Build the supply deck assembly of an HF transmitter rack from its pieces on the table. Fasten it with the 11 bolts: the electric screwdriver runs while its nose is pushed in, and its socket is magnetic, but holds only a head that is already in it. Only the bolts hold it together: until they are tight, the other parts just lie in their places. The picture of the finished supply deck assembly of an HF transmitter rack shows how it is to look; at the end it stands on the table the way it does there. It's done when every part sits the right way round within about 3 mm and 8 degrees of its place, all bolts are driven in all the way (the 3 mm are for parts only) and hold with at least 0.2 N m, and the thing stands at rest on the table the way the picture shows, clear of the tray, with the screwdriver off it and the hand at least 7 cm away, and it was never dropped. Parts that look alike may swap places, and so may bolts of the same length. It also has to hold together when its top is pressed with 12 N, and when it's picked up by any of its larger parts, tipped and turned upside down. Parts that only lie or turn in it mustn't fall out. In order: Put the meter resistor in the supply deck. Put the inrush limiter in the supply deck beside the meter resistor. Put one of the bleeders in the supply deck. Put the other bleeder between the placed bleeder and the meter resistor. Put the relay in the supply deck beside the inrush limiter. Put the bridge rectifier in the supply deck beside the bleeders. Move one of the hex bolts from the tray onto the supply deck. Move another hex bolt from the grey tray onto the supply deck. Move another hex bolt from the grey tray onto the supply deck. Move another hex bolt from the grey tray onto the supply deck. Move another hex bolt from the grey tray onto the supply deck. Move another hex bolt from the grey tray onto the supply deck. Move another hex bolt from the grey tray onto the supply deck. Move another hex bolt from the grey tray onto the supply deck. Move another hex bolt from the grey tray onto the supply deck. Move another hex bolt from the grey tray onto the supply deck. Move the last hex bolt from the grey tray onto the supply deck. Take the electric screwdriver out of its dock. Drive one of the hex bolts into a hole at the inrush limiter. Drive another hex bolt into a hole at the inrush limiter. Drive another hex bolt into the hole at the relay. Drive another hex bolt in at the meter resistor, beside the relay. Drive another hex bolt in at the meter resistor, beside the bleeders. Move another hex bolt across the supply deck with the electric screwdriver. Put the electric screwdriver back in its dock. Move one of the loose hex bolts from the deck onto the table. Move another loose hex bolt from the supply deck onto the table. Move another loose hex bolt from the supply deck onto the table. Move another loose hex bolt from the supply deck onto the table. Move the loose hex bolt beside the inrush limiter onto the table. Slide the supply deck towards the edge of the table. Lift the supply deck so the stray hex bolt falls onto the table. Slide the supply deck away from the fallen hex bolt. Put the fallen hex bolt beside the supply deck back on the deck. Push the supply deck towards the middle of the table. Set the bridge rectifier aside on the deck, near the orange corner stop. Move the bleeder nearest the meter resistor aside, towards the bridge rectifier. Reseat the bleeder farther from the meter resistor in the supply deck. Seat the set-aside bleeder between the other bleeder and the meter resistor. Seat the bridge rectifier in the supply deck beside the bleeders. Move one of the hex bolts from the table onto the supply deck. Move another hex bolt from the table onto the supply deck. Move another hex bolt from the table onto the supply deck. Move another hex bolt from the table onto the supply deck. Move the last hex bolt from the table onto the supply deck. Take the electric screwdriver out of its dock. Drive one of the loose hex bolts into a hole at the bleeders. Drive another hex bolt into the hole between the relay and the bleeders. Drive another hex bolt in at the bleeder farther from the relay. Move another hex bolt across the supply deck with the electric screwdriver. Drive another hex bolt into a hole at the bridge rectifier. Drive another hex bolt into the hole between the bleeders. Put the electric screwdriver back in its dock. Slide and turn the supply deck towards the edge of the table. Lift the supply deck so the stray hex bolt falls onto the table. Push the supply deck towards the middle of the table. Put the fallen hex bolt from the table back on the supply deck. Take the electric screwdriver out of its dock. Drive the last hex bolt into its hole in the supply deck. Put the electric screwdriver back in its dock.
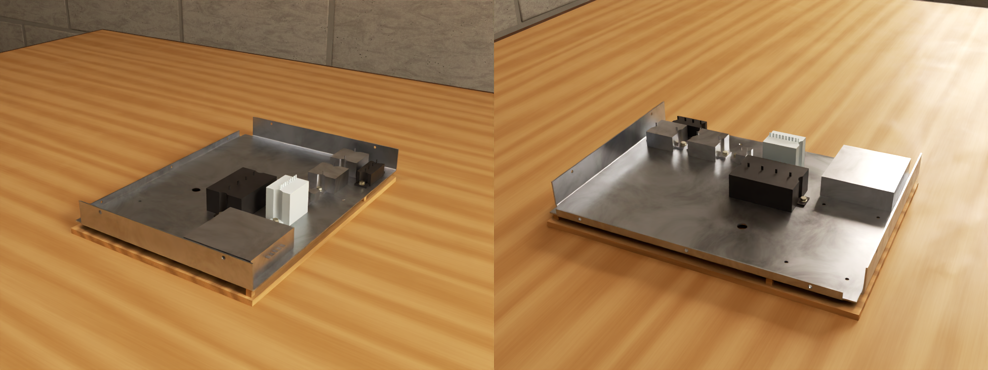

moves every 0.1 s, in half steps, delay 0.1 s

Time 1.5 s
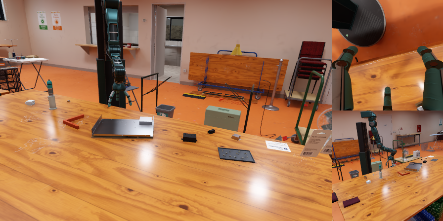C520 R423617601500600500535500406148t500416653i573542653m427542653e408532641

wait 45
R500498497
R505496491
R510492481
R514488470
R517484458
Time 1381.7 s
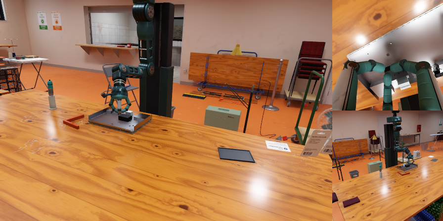C520 R439607524500600499482501598015t500485636i513508636m486508636e471554598

R407508564501488502500
R407506564501488502500
R406504560501488502500
R405502561503490500500
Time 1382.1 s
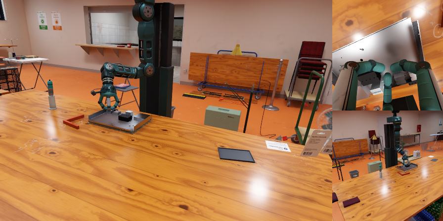C520 R420609538500600499474502597015t500485636i513508636m486508636e470555592

R406502562504490502500
R406502565504488502500
R406500565503488500500
R406500565501490502500
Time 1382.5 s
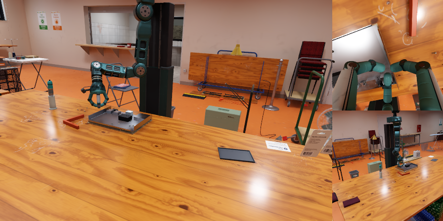C520 R401609551500600499467501594015t500485636i513508636m486508636e458555587

R409500565501490502500
R418502558503490500500
R427500547503492500500
R447500533503494500500
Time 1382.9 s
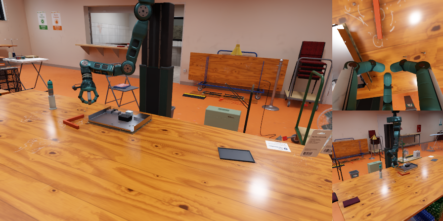C520 R382609565500600499460501591015t500485636i513508636m486508636e440551587

R465500521500496500500
R481500511
R493500504501498502500
hold
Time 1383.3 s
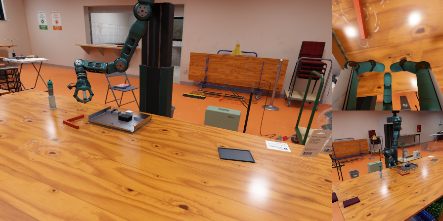C520 R374610570500600499457501590015t500485636i513508636m486508636e431548588

hold
hold
hold
hold
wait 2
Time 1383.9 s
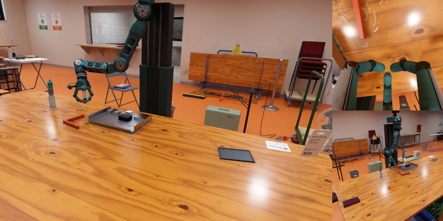C520 R373610570500600500456500590015t500485636i513508636m486508636e431548588

hold
R500504500
R500510500
R500522500
R500532500500498500500
R501540502
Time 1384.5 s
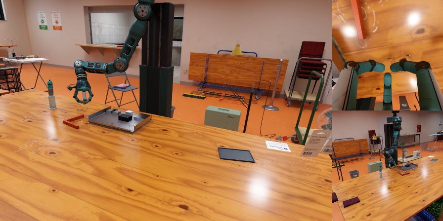C520 R373612570500600500456500590015t500485636i513508636m486508636e431548588

R501544502500498500500
R500544503500498500500
R497540503
R497530503
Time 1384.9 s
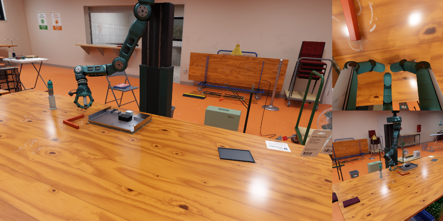C520 R374621570500600500454500589015t500485636i513508636m486508636e429547588

R500522503
R500514500
R500510500
R499506498
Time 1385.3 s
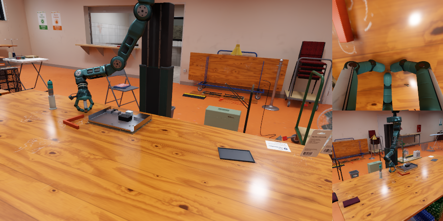C520 R373626571500600500454500589015t500485636i513508636m486508636e427546588

R500504500t500501500i499499500m501499500
R500504500500498500500t500504501i496498501m504498501
hold
R500504500500498500500t500504501i496498501m504498501
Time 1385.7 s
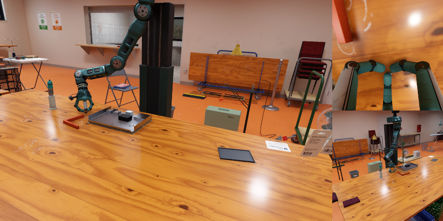C520 R373627570500600500454500589012t500486636i512507636m487507636e426545588

R502504499500498500500t500504500i496498500m504498500
R502504499500496500500t500504500i498499500m500500501
Rt500505500i501500500
Rt500500499i499499499m502499499
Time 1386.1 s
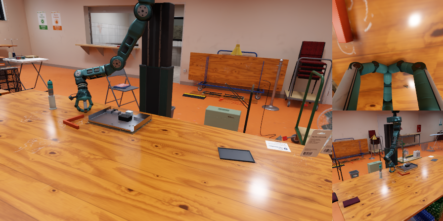C520 R373627570499600500452500588003t500492636i508505637m490506637e426545588

Rt500501498i496498497m504497497
Ri495497497m505497497
hold
Rt500502499
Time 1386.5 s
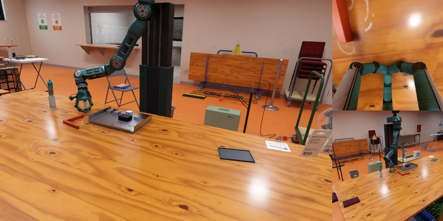C520 R373627570499600500452500588001t500493635i508505636m492505635e426545588

hold
hold
R502500499
R504498499
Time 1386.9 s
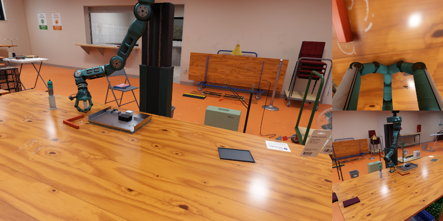C520 R373627570499600499452500588000t500493635i508505636m492504635e426545588

R504492499
R503486500
R502474499
R502466499
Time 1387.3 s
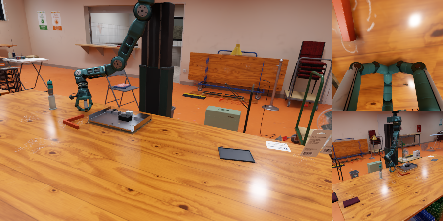C520 R374625570500600500452500588000t500493636i508505636m492504635e427546588

R502458499
R501454502
R498456501
R498462501
